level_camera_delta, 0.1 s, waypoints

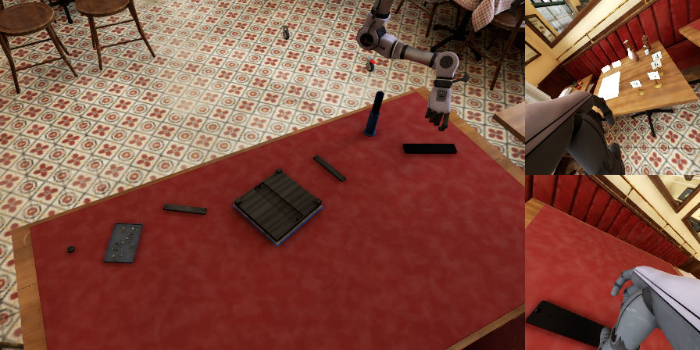R 655 1065 1133, 0 100 -1, -18 -1 -98, 33, tips 15 13 111, 24 79 112, 5 43 74, -11 40 66, -27 38 59. L 1109 932 1648, -1 100 0, -82 0 57, 17, tips 15 -24 108, 23 -69 109, 5 -44 74, -11 -40 66, -27 -38 59. Base. Camera 1205, 0 77 64, 100 0 0

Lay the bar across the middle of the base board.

R500540500500500500499t500500500i500500500m500500500r500500500l500500500 L500500500499500501499t500500500i500500500m500500499r500500499l500500499 B500500500
